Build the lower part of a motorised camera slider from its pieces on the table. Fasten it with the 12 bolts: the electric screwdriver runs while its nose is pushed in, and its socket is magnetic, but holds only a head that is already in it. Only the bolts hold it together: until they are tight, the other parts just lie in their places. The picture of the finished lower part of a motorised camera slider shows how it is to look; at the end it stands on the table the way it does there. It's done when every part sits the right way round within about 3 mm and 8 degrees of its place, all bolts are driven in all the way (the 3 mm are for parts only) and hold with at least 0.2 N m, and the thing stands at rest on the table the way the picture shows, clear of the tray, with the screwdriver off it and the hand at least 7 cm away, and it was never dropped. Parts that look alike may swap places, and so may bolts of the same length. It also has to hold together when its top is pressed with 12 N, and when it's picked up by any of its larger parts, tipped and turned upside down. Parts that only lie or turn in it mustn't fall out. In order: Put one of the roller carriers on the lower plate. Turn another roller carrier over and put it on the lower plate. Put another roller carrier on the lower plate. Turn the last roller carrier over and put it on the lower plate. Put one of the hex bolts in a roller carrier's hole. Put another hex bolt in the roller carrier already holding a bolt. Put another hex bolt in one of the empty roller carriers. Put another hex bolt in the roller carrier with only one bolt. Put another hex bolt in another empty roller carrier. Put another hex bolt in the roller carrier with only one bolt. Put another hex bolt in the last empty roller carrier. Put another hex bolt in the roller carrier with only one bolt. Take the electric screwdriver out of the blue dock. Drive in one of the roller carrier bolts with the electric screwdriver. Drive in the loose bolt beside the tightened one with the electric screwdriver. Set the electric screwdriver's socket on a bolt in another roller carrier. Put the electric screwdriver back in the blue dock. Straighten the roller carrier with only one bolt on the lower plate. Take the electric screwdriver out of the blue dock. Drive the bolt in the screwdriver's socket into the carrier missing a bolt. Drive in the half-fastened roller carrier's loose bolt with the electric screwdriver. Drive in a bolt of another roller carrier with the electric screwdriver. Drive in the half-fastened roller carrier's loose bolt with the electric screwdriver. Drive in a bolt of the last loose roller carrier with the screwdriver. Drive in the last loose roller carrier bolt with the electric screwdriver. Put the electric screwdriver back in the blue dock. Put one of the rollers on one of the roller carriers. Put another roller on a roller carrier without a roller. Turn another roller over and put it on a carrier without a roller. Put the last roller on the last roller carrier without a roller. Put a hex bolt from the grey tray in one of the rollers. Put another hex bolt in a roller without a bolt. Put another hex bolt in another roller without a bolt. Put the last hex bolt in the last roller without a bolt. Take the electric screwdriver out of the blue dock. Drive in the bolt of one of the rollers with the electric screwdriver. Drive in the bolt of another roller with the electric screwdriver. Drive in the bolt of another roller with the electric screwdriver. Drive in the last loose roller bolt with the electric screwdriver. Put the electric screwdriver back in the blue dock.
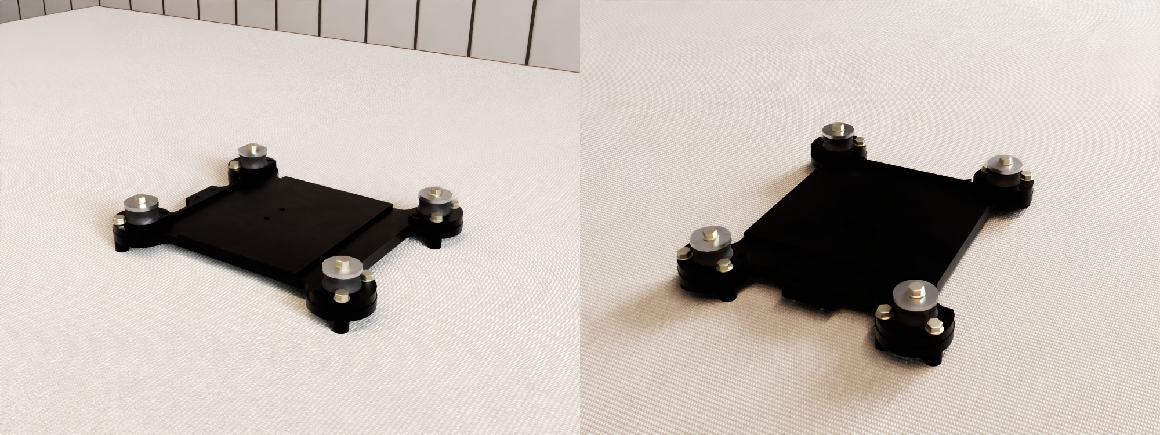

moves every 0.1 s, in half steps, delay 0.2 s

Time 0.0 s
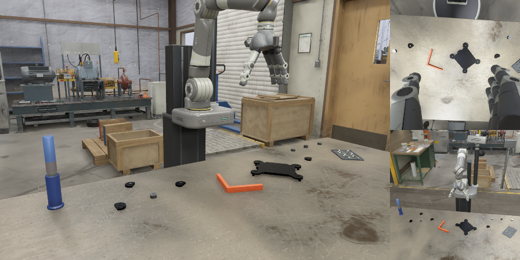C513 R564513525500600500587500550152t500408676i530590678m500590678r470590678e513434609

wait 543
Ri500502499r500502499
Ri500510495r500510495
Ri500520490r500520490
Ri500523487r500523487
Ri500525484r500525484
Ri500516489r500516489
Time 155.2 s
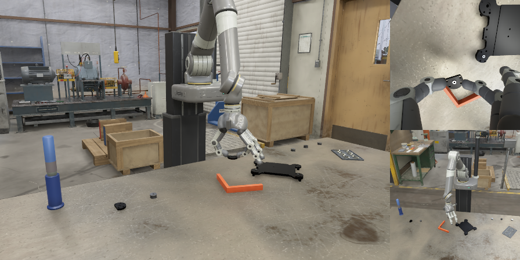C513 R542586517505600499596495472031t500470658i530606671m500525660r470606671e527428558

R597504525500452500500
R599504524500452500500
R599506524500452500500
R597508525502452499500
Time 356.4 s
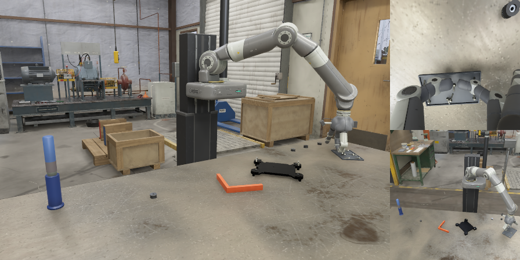C513 R678603587500600500523500597008t500484658i530625657m500514660r470624657e605467596

hold
R503500497
R506500498
R509500498
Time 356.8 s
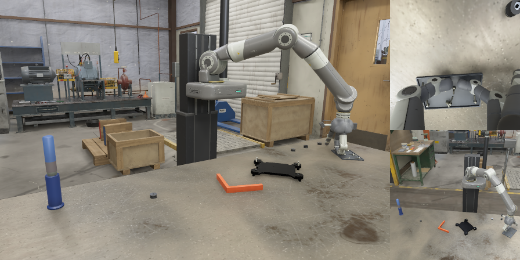C513 R678604587500600500523500597008t500484658i530625657m500514660r470624657e606468596

R510502499
R509502498
R509500498
R509500498
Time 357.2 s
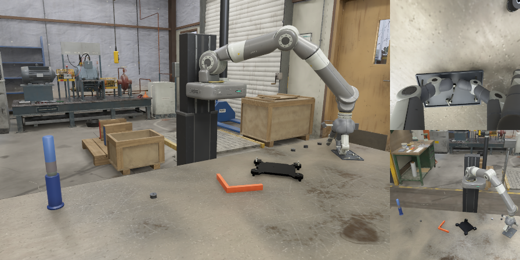C513 R680604587500600500523500597007t500484657i530625657m500514660r470624657e606470596

R509500498
R507500499t500499501
hold
hold
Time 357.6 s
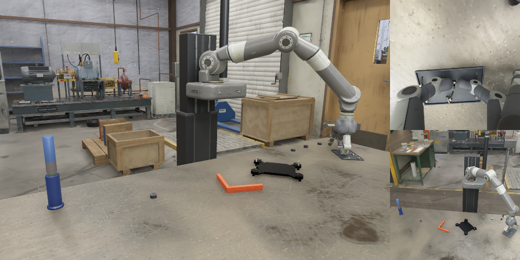C513 R682604587500600500523500597007t500484658i530625657m500514660r470624657e607471596

hold
Rt500501500m500499500
Rt500505500m500495500
hold
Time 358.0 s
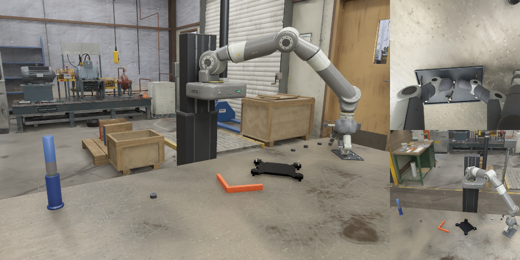C513 R682605587500600500523500597008t500483658i530625657m500514660r470624657e607471597

Rt500505500m500495500
Rt500500499m500499499
Rt500500498i500497502m500498498r500497502
Ri500496504r500494505
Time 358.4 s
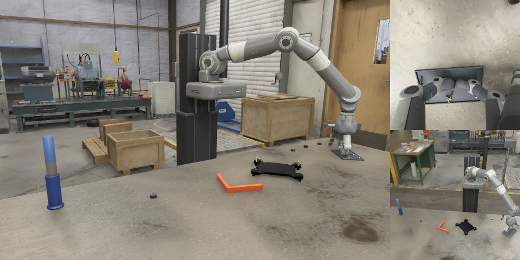C513 R682604587500600500523500597001t500487659i530625657m500511661r470624657e607471597

Rt500502499i500494505m500497499r500493506
Ri500494505
Rr500496503
Ri500496503r500497502
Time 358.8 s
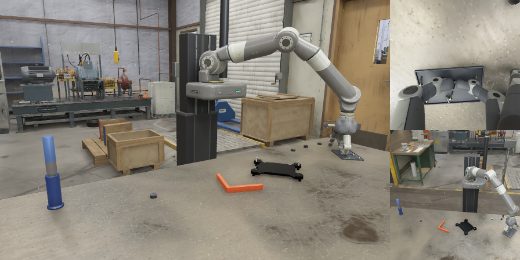C513 R682605587500600500523500597002t500486658i530619662m500511660r470618663e607471597

hold
R500496500r500499501
R499488498
R499484498
R500484500
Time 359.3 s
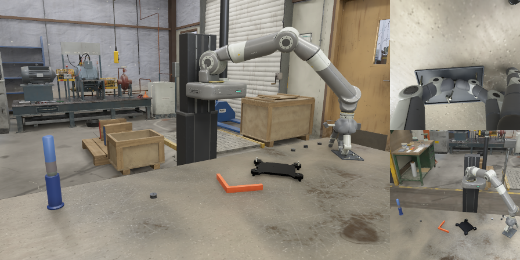C513 R682604587500600500523500597002t500486658i530615665m500511660r470615665e607470597

R500488500
R500494500
hold
hold
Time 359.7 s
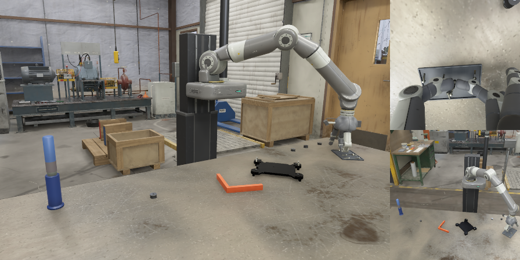C513 R682601586500600500523500597002t500486658i530615665m500511660r470615665e606468597

hold
hold
Rt500501499
hold
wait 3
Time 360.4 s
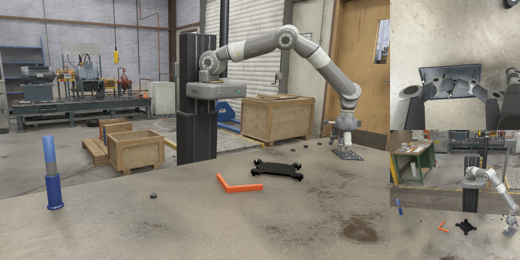C513 R682601587500600500523500597002t500486658i530615665m500511660r470615665e606469597

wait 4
R497490497500502503500t500503499i500497502m500496498r500498501
R492474494501506504500i500495503r500496503
R479466478504518507500i500494504r500495503
R461468460507536518500i500494504r500494504
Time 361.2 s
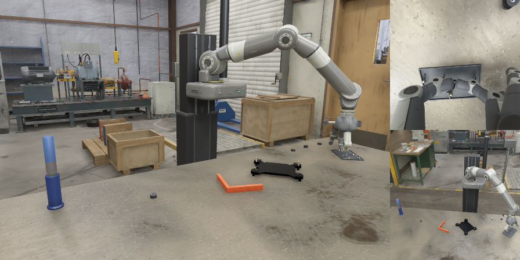C513 R681599586499600500524500597002t500486658i530614666m500511660r470614666e606467597

R450472448511546522500i500495503
R447476443514548522500r500496502
R445478441517548523500
R445482441518550521500i500499501
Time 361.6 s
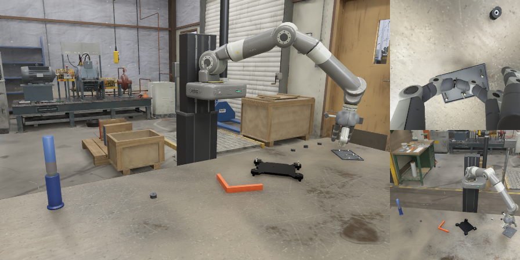C513 R674593579489599507546499589001t500486658i530608669m500511660r470608669e603466593

R445486441520550520500
R444488443521548516500
R444492443523548515500
R442498444524548513500
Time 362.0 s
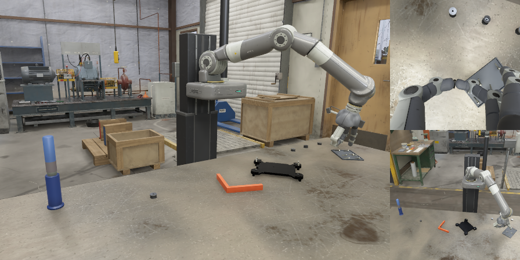C513 R662589566480595526576498565001t500486658i530606671m500511660r470605670e599471584

R442500444526548509500
R441500443526548506500
R441502443525548505500
R441504445525548502500
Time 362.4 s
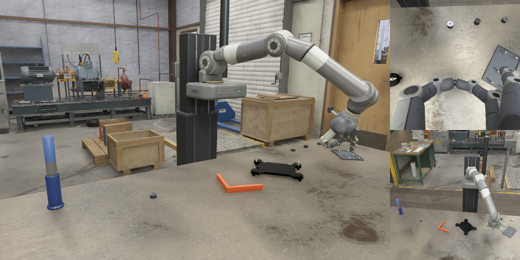C513 R648587553488585551596497527001t500486658i530606671m500511660r470606670e586479568

R441504445527548498500
R441502445526548497500
R439504447525548495500
R442506450525548492500
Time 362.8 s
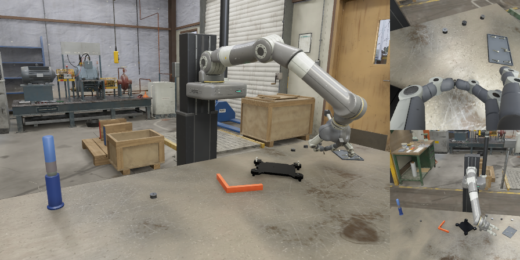C513 R637588542507575566600496494001t500486658i530606671m500511660r470606670e575484558

R443508448525546489500
R443510448524546488500
R446512451520544486500
R448514457517540486500
